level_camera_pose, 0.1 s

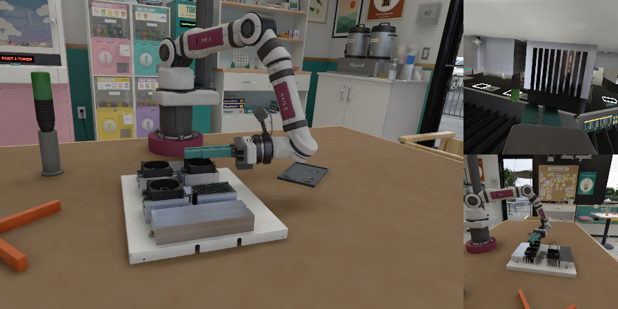R -78 208 655, -99 9 -9, 9 0 -100, 6. Camera 298, 2 30 95, 100 -5 0
R480552414401509491509500400006

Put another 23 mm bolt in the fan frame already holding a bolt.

R480552414401509491509500400000
